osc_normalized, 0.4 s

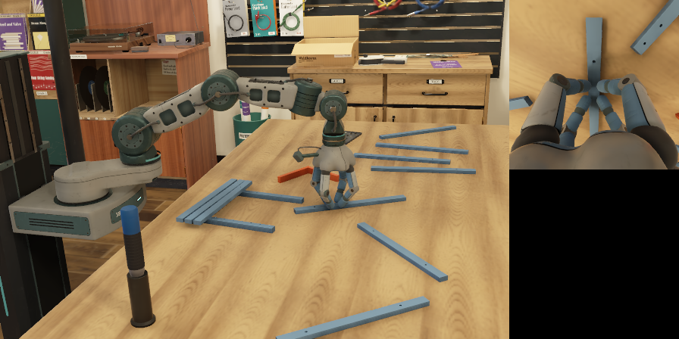R 720 171 783, 0 0 -100, 29 96 0, 22, tips 0 -21 156, 20 0 156, 0 20 156, -21 0 156. Base. Camera 1007 -1332 1400, -30 90 -32, 95 30 -5

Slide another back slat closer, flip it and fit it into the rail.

[-0.007, 0.001, 0.167, 0.000, 0.000, 0.000, 0.91, 0.000, 0.000, 0.000, 0.000, 0.000, 0.000, 0.000, 0.000, 0.000, 0.000, 0.000, 0.000, 0.000, 0.000, 0.000]
